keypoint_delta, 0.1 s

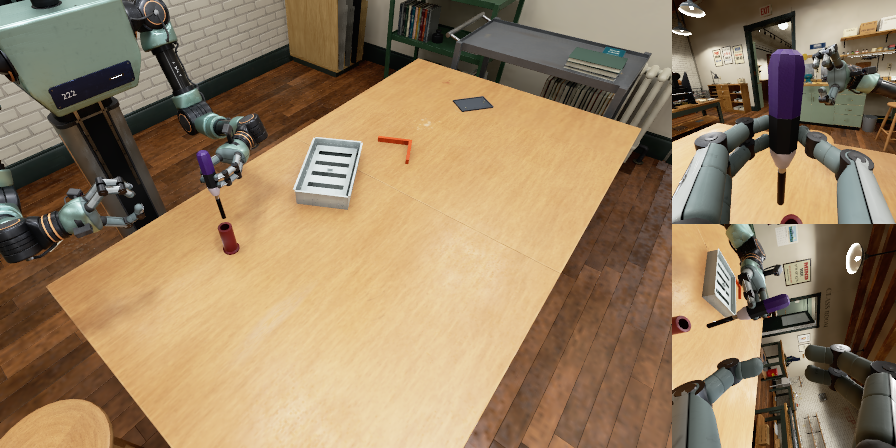R -434 563 622, 87 -4 49, 3 -99 -13, 40, tips 0 -29 129, 12 28 131, -12 28 131. L -313 615 747, -28 -1 -96, -95 11 28, 24, tips 0 21 145, 12 -21 146, -12 -21 146. Base. Camera 877, -1 72 69, 100 1 0

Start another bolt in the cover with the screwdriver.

R500500500499504501500495500t500500500i500500500m500500500 L499503501515487496487489504t500477491i500518493m500518493 B500500500
